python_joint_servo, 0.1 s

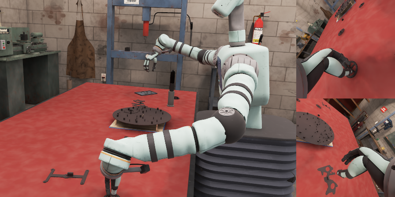R joints 31 82 0 71 137 -100 -21, 489 -526 233, 0 0 -100, 72 70 0, 27, tips 13 20 105, 20 59 106, 5 59 105. L joints 16 72 -13 68 137 -82 -61, 429 515 15, 0 0 -100, -49 87 0, 9, tips 13 -29 105, 20 -51 105, 5 -50 106. Torso joints 210. Base. Camera 226 1234 501, 15 -96 -25, -99 -16 5
right.servo_j([0.539, 1.425, -0.005, 1.247, 2.392, -1.751, -0.360])
right.gripper.move(0.027)
right.move_thumb(0.013, 0.020, 0.105)
right.move_index(0.020, 0.059, 0.106)
right.move_middle(0.005, 0.059, 0.105)
left.servo_j([0.278, 1.255, -0.234, 1.194, 2.391, -1.430, -1.064])
left.gripper.move(0.009)
left.move_thumb(0.013, -0.029, 0.105)
left.move_index(0.020, -0.051, 0.105)
left.move_middle(0.005, -0.050, 0.106)
torso.move(0.210)
base.move(0.000, 0.000, 0.000)

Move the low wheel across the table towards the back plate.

left.gripper.move(0.000)
left.move_thumb(0.013, -0.034, 0.105)
left.move_index(0.020, -0.046, 0.105)
left.move_middle(0.005, -0.044, 0.106)
